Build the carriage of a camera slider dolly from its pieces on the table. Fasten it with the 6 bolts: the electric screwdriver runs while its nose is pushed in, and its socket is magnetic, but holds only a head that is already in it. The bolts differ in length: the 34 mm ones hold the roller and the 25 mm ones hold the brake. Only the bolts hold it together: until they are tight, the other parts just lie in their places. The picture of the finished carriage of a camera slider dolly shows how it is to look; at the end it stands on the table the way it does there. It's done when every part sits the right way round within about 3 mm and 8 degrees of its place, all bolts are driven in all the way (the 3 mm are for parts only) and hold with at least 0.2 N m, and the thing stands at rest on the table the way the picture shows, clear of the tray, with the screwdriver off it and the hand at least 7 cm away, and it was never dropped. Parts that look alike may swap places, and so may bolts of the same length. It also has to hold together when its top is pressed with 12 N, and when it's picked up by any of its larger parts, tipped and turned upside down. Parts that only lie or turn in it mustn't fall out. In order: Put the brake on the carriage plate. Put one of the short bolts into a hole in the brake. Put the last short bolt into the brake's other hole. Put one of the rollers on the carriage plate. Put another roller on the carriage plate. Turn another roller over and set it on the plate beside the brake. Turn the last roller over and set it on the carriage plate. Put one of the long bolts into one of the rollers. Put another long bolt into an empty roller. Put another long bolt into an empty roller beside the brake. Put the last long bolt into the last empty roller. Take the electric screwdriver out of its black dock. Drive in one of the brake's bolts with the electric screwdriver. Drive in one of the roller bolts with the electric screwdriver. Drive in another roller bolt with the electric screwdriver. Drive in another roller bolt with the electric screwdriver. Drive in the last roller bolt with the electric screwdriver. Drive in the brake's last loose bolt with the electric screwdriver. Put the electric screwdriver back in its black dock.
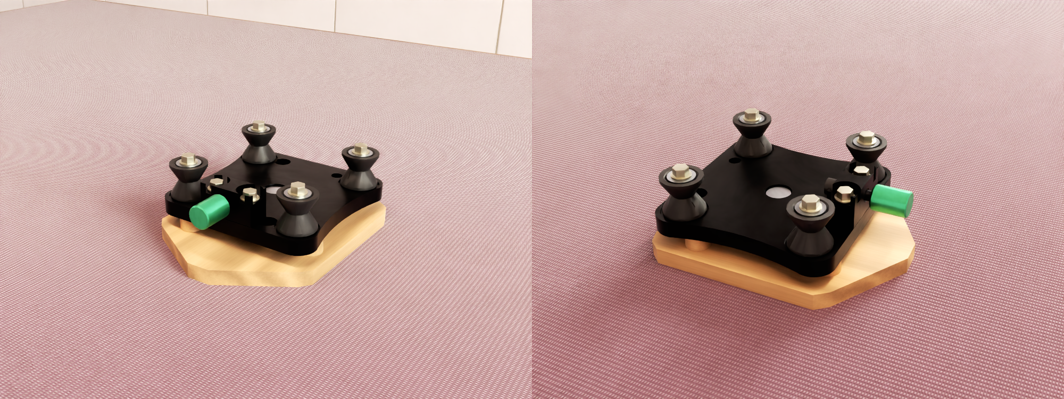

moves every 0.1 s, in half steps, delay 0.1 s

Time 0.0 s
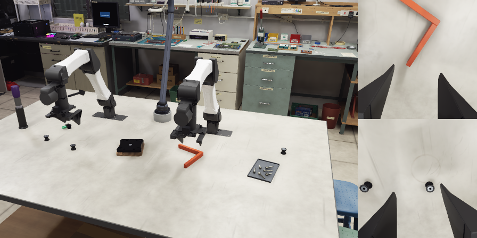C525 R375669603502600501594499466075 L513671555499600501595501468075

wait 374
R497498501497502501481
R489494503495504501500
R474492513491508504500
R454494531490514506500
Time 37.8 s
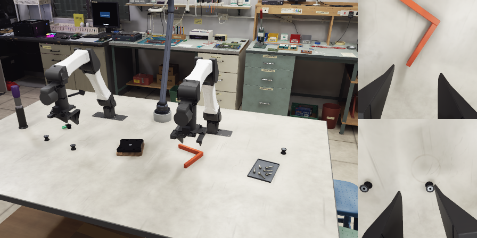C525 R375669603502600501594499466056 L513671555499600501595501468075

R432496553490522508500
R415496578489532510500
R408498597488538512500
R407508615489542510500
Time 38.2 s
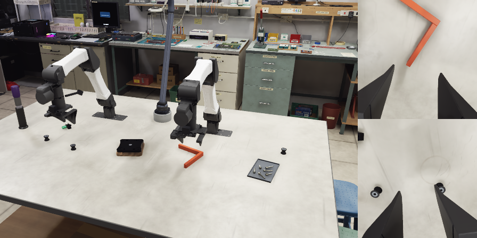C525 R368670609501600500591499458056 L513671555499600501595501468075

R413516625491544511500
R424526629491544511500
R439534624491544511500
R455540615493540512500
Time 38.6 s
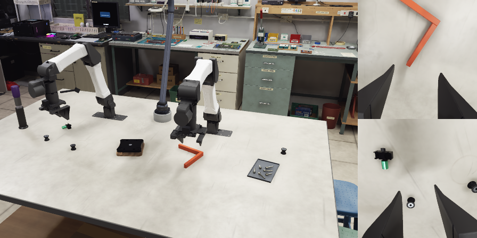C525 R356672627499600499578500437056 L513671555499600501595501468075

R471542597494534510500
R483544571497524510500
R492542549499514506500
R494534526
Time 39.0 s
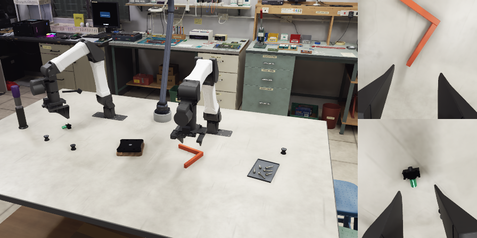C525 R352678644498600499563500423056 L513671555499600501595501468075

R493524512
hold
R490504501496500507500
hold
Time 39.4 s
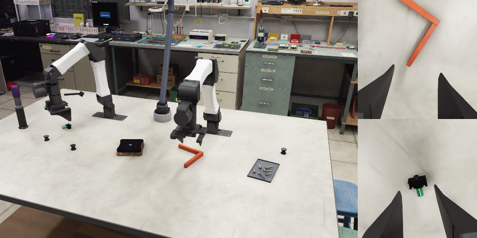C525 R353683647498600499561500421056 L513671555499600501595501468075

hold
hold
hold
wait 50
R495500504500500504494
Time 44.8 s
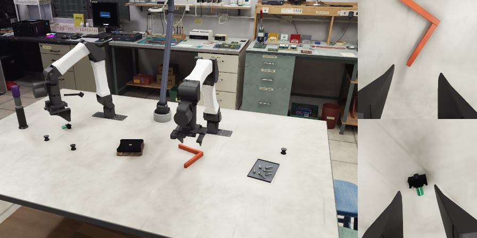C525 R352683647497600498561500421056 L513671555499600501595501468075

R494508499498500503500
R491520495
R491532495
R493544496501498503500
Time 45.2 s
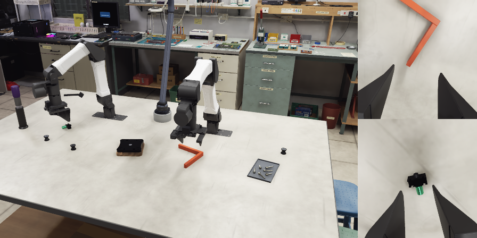C525 R352684647496600498561500421050 L513671555499600501595501468075

R501552498
R504558500505498499500
R507554504
R505546503505498499500
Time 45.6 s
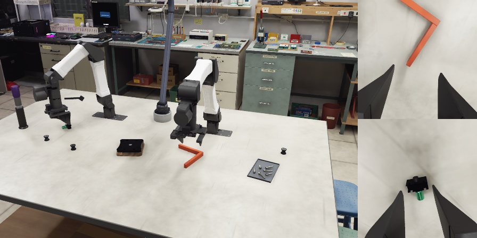C525 R352689647497600498561501421050 L513671555499600501595501468075

R503536502
R502528501503500499500
hold
R502516504
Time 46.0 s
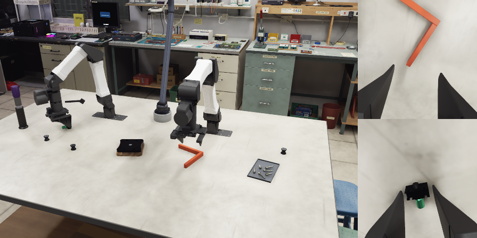C525 R352693647497600499562501421050 L513671555499600501595501468075

hold
hold
R504512505504500498494
hold
R504512505504500498494
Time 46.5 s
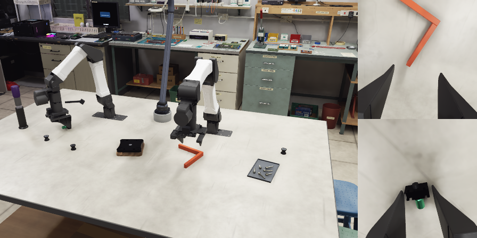C525 R352693647497600498561501421044 L513671555499600501595501468075

hold
R504512505503500499494
hold
hold
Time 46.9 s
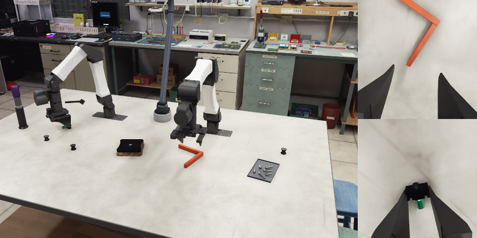C525 R352693647497600499561501421036 L513671555499600501595501468075

hold
R504512505503500499494
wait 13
R505508503
R505494503
R507478504501504498500
R508464502501512498500
R507452500498524499500
R504442493496540502500
R499440486494552506500
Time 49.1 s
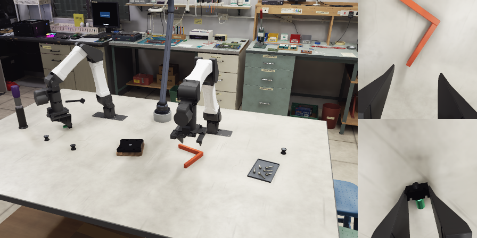C525 R354691647499600500559501419036 L513671555499600501595501468075

R505452491495566504500
R513470498497576501500
R515482502498584496500
R514486499496588495500
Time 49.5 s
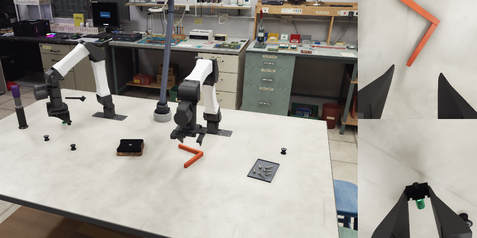C525 R354686646497600499541500409036 L513671555499600501595501468075

R513488498496592495500
R513490498496592495500
R511492497497594494500
R509492496497594494500
